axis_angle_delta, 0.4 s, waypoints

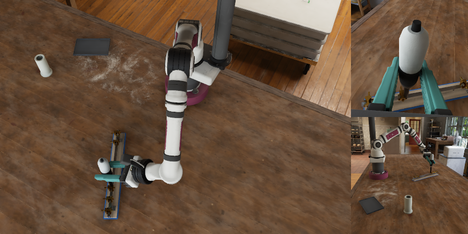R 491 -28 894, 22 -86 -46, -97 -25 0, 30. Camera 763 382 1848, -48 -27 -84, -49 87 -1

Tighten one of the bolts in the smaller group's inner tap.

position: 0.2 0.1 0.4; rotation: 0.13 -0.09 0.99 1.9; gripper: 0.0
